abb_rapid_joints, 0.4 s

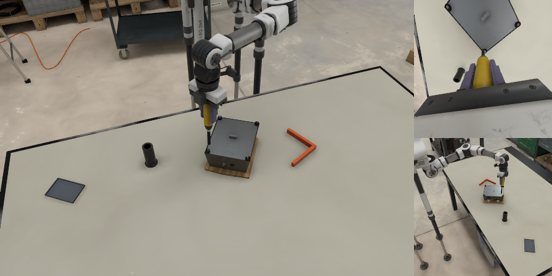R joints -6 105 94 71 73 91 -6, 769 -314 245, -1 -1 -100, 86 51 -2, 30. Torso joints 639. Base. Camera 1526 -526 954, -67 18 -72, 30 95 -4
MoveAbsJ [-5.7,105.2,94.0,71.3,73.5,91.3,-5.6], vmax, fine, tool0;
g_MoveTo 30.2;
Set_torso [639.4];
Set_base [0.0,0.0,0.0];

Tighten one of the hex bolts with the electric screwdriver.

MoveAbsJ [-6.3,106.6,92.1,69.3,72.9,93.7,3.4], vmax, fine, tool0;
g_MoveTo 20.2;
Set_base [0.0,-0.1,0.0];
